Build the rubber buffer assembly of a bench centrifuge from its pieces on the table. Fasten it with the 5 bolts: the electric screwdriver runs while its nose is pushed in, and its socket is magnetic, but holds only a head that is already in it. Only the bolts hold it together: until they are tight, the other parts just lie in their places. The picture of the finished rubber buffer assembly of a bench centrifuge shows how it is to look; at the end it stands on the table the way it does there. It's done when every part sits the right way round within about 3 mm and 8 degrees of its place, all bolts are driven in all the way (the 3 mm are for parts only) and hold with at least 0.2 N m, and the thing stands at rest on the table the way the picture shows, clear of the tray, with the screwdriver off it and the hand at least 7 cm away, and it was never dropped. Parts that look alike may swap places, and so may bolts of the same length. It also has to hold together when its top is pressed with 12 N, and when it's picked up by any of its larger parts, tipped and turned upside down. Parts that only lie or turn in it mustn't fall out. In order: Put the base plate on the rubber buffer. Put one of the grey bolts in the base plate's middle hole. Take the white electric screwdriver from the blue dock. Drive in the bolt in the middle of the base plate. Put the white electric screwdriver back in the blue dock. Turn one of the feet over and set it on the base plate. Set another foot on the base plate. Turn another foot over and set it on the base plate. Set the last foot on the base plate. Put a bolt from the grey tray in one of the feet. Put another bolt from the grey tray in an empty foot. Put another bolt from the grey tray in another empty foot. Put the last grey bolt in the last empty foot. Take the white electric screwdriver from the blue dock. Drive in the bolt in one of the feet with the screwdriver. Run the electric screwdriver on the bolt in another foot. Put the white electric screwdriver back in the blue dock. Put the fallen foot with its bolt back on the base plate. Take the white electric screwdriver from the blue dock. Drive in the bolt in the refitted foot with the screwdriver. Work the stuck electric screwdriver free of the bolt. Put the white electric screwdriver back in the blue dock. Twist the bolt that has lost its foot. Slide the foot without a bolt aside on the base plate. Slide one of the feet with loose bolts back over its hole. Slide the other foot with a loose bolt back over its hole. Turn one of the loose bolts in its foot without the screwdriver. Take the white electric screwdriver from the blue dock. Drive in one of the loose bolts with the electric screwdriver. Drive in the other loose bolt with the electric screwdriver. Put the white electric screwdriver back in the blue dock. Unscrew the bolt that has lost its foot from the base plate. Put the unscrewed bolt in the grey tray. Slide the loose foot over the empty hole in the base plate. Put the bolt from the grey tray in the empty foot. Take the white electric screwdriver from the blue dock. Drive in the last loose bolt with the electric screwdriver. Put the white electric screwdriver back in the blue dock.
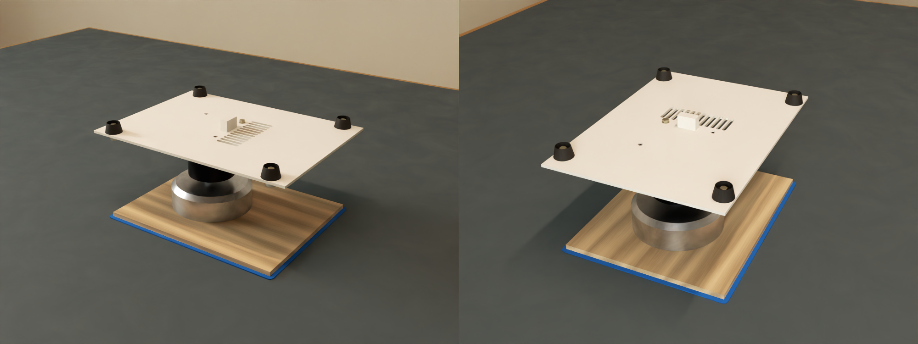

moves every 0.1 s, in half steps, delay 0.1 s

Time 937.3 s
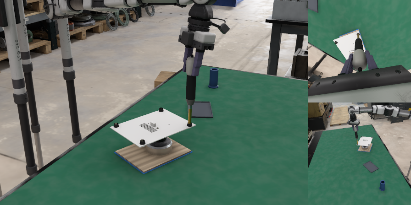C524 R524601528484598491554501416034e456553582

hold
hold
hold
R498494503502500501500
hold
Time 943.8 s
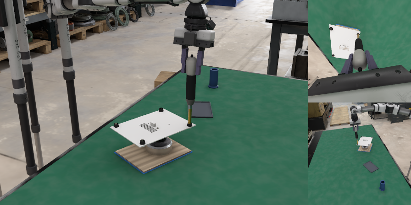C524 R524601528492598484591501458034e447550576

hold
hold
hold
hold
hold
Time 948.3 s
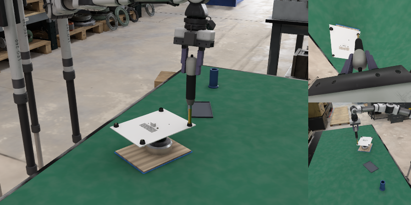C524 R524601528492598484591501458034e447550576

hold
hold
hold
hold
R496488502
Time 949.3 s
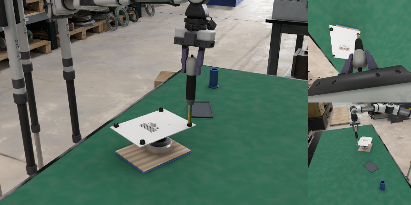C524 R524601528491598485589501455034e448551577

R501488508498504503500
R497486510496504502500
R493486510496504499500
R488486506498506496500
R487486500501506496500
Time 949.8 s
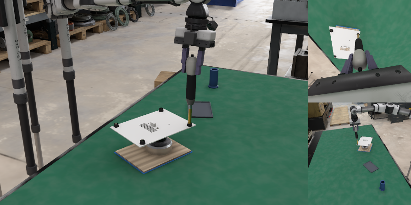C524 R524601528491598483587500451034e446550575

R492488494507506498500
R498490489510504500500
R504490491508504506500
R510490497506506509500
R509488504500506510500
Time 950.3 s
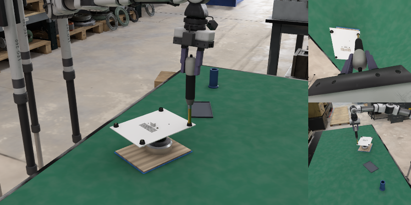C524 R524601527490599487585502448034e452552579

R506488512495504506500
R496488519492504504500
R486488519493504502500
R481490516496506499500
R481494506501506498500
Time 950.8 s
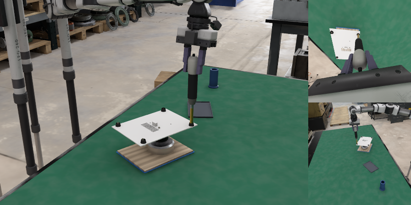C524 R525600529490598483583498444034e447549576

R482498497507506498500
R488498489512504501500
R496498485512506507500
R506500489507506510500
R508500499500506513500
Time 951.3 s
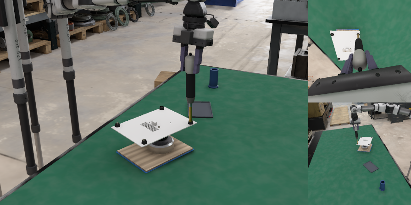C524 R524600527491599489580500440034e451551578

R502498507498504513500
R495496514494504511500
R486494515494504508500
R480490510495506504500
R478492506499506502500
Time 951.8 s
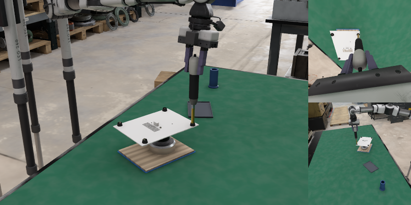C524 R526601529489598485578499437034e450550578

R478494499503506502500
R482498494506506502500
R487500490508506506500
R494500491506506509500
R498500496504506511500
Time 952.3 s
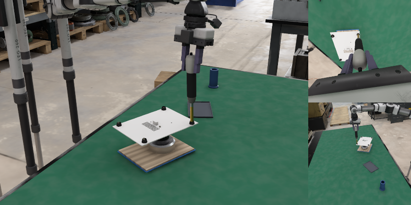C524 R524600528491599488575499434034e450551578

R497498500500506513500
R495496504497504510500
R492496504496504509500
R488494503495506506500
R486492505498506506500
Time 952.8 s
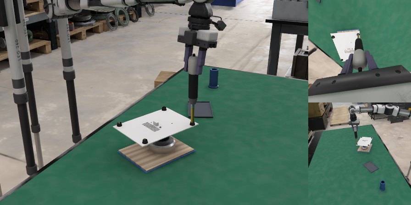C524 R526600528488599488572500431034e453552579

R483492502502506504500
R484494501505506504500
R487496500504506505500
R490498500502506507500
R492496501
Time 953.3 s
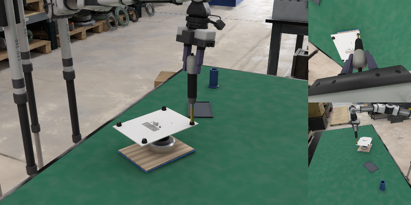C524 R525600528489599488569499427034e452551579

R492496501501506508500
hold
R490494503500504507500
hold
hold
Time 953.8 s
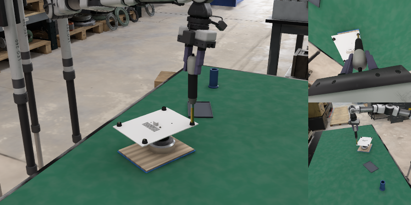C524 R525600528488599489566500425034e453552580

R489494502
hold
hold
hold
hold
